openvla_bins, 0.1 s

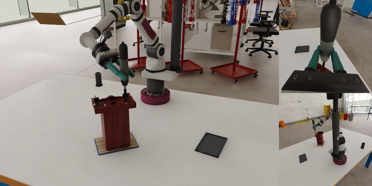R -43 -63 930, 67 62 -41, -68 31 -66, 32. Camera 649, -2 -91 -41

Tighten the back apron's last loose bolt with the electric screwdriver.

119 126 125 128 128 128 0
